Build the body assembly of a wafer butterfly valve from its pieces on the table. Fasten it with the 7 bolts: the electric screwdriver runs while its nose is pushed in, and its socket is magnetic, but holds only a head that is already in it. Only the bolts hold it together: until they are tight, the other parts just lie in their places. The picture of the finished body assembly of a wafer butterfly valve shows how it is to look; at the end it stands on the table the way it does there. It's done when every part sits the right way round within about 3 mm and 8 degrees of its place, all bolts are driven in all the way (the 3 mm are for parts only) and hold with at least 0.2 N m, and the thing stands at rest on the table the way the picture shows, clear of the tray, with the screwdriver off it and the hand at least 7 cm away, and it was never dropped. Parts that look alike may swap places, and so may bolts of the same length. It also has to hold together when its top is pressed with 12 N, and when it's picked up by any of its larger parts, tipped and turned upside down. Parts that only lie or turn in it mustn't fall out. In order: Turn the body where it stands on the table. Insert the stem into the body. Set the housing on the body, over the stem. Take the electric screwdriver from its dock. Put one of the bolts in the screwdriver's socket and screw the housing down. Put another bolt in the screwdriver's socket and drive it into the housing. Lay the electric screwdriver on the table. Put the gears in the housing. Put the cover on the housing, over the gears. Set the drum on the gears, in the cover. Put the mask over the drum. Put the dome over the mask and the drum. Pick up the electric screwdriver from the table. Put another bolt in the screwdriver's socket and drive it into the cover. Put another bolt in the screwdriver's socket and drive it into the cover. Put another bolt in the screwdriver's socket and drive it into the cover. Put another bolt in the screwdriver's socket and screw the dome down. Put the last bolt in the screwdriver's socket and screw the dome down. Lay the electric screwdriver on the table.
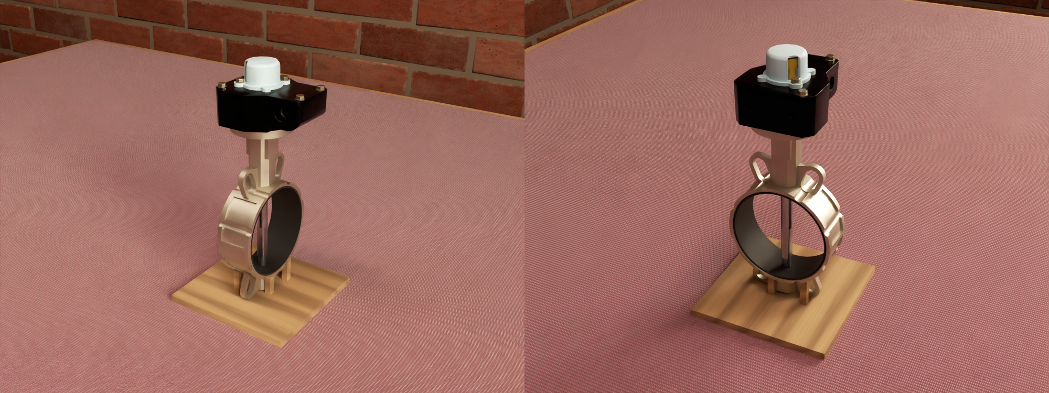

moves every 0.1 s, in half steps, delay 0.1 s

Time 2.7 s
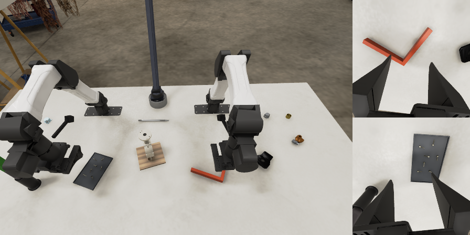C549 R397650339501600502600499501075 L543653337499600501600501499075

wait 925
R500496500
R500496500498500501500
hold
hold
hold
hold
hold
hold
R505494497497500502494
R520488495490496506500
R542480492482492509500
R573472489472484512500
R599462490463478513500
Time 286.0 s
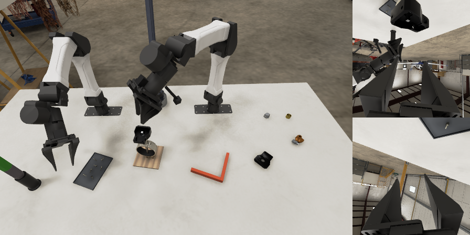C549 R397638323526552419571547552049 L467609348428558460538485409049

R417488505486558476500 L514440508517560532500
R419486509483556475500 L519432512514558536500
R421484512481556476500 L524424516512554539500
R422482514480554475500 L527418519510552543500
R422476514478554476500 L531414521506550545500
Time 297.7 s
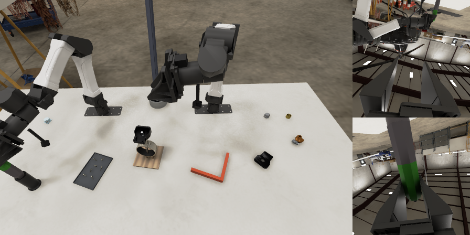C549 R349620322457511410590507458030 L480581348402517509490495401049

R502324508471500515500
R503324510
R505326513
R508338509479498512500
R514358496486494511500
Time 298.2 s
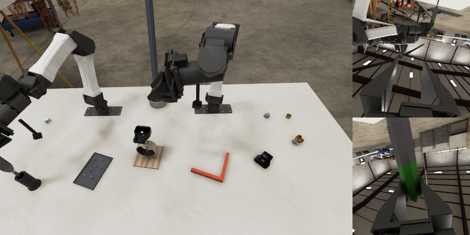C549 R350606323457508410590507457030 L480581348402517509490495401049

R530370484488486512500
R553368475491474512500
R579372464491462512500
R603378455492450514500
R617390451492444514500
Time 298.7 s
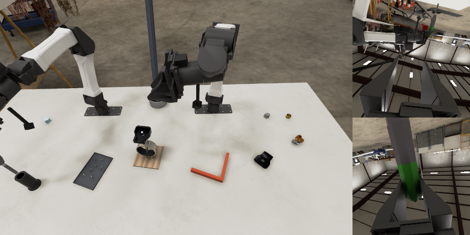C549 R355592320464509407593509465030 L480581348402517509490495401049

R626404453492440514500
R629414458492440514500
R631420466492440514500
R632420472489440513500
R634418478487438513500
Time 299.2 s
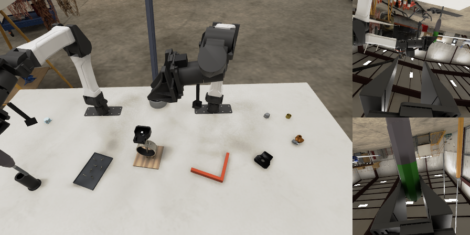C549 R375585313494513401599512495030 L480581348402517509490495401049

R633416486485438514500
R636416493484438512500
R638416501481438511500
R640416512483436510500
R640418519482436509500
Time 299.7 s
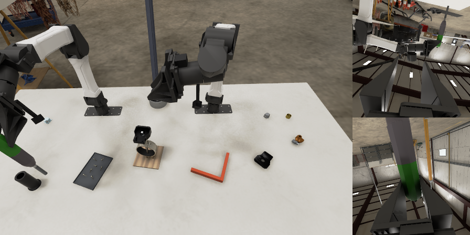C549 R396581311525516404595514527030 L480581348402517509490495401049

R638418525482436509500
R636420533481436507500
R636424540480436505500
R634426548480436505500
R631426555480436502500
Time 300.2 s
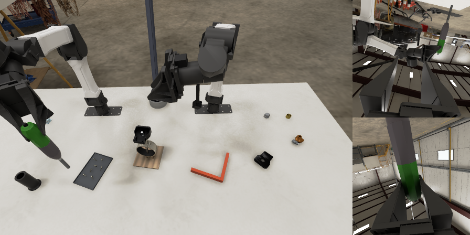C549 R418576314554517417581515556030 L480581348402517509490495401049

R628426563480436502500
R624424571479436501500
R620426580481436500500
R618428588480436498500
R612430594482436497500
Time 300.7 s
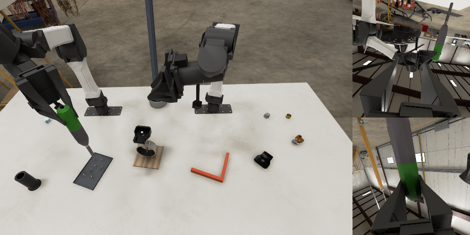C549 R436572322575516436562516577030 L480581348402517509490495401049

R607432601482436497500
R600432606484436496500 L493496504
R592434611483436494500 L475496508
R582438610483440494500 L459496513497498502500
R569442603484444493500 L446496518
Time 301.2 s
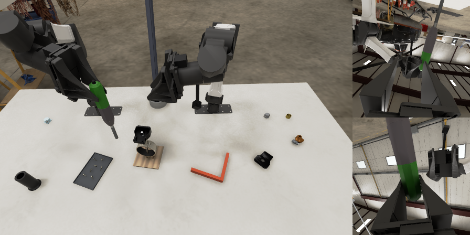C549 R455566338593514466532516593030 L479581348402517510489495401049

R556448590484452493500 L442492520495498503500
R541450573484460493500 L451486515
R530456559484468493500 L462486506
R522460548 L473490502
R517462536484480493500 L481492500
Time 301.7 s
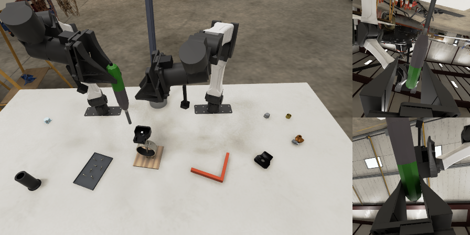C549 R463562350598513485512516598030 L470582351402516511488496401049

R513462530
R507460524 L494494501
R503454521481492492500 L497496499498500501500
R500454519 L497500499500500500500
R500456519481494492500
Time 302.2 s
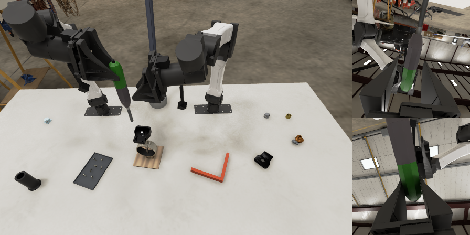C549 R464562352598513488510516598030 L468582350402516510489495401049

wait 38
L495500499
L481498492498500501500
L469496488496500500500
L458500488
L451508488497500499500
L451524488503500498500
L453532488507498496500
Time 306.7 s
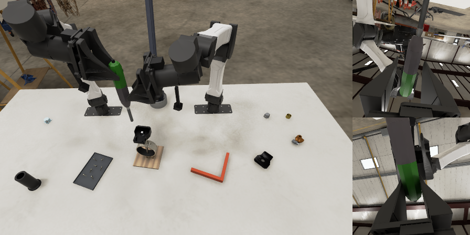C549 R464562352598513488510516598030 L464583351402516511488494401049

L456530489
L462526490
L466524490
L473522490
L479522489
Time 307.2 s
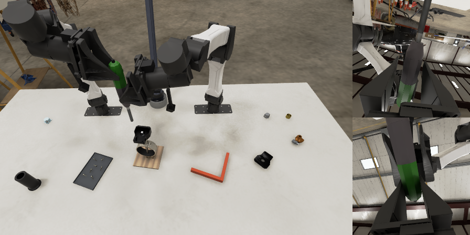C549 R464562352598513488510516598030 L458584351402517511488495401049

L487518489503498498500
L494506494500500500500
L499496498498500501500
L500496500
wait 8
L498496501498500501460
L498496501498500501460
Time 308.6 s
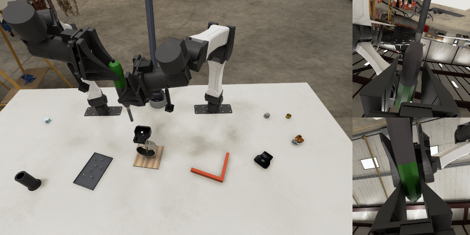C549 R464562352598513488510516598030 L458584350402517511488495401047

L498496501498500501464
hold
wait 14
R499458517481494492518 L498494501
R498474513490496494500 L500478504492502507500
R499496505500500500500 L501456509484506512500
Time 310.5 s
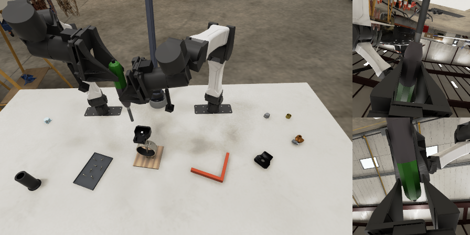C549 R464561352599512488509517598048 L458585350402517510489496401030

R498504504504500502500 L501448509480506514500
R499502505503500501500 L499452510482506513500
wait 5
R497498507
R480490514497498499500
R462482523495496499500
R450488518498496501500
R441496507501498502500
R447494508501496502500
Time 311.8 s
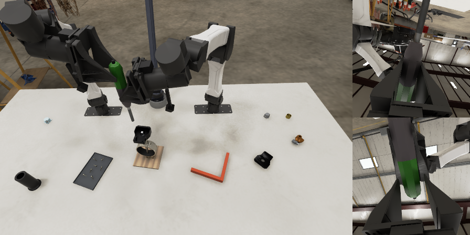C549 R461562351598513488510516598048 L458585350402517510489496401030

R460498510
R471504510
R481506507
R487506505
hold
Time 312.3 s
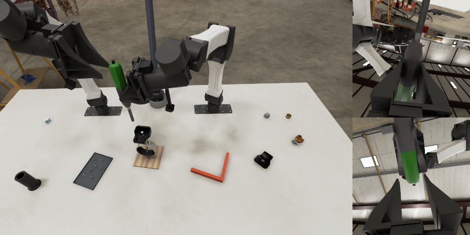C549 R454560352598513488510518598048 L458585350402517510489496401030

hold
R497500502500498500500
R496500500
hold
hold
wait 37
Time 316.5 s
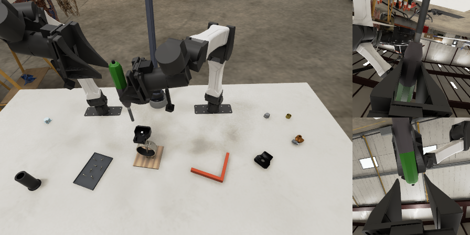C549 R453561353598514489509517598048 L458585350402517510489496401030

hold
hold
hold
hold
hold
hold
hold
hold
hold
L500454507
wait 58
R497500499500498500463
R496514489508504502500 L502458515480504510500
R493536472520512507500 L509464523475500505500
R487556454528520509500 L517466532466500502500
R483574436538528512500 L525466541454498502500
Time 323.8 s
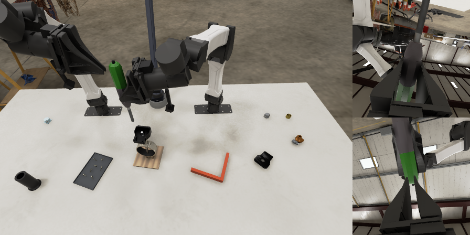C549 R453561353598514488509516598011 L458585350402518510489494401030

R478590424544534516500 L528462558443502499500
R475600415548538518500 L530460573436506498500
R471608417551540519500 L529460580431510497500
R467612422551542519500 L529468583430514495500
R461616428553544519500 L529482583430516493500
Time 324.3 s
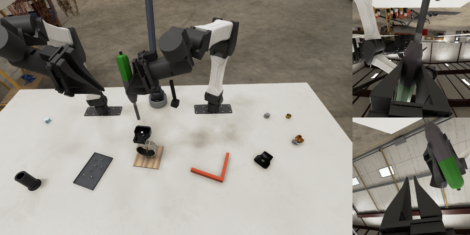C549 R451573342594524477524499597011 L462585359403525506487473404030

R459616431552544520500 L531492579432518492500
R457614435552544520500 L532498577434518491500
R455616441552544520500 L535500575434520491500
R453620449553544522500 L537498573434522491500
R450622455553544522500 L539494572435524492500
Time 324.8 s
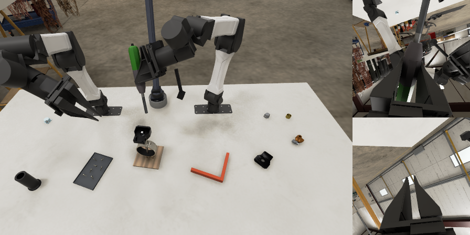C549 R446588332585540466544480588011 L467588373407536507474449418030

R448620464553544522500 L542492570436524494500
R446620467553544522500 L543492565439524495500
R444620473553544522500 L544492558442522497500
R443620478554544524500 L540490551446520500500
R441620484552546525500 L533486539454518502500
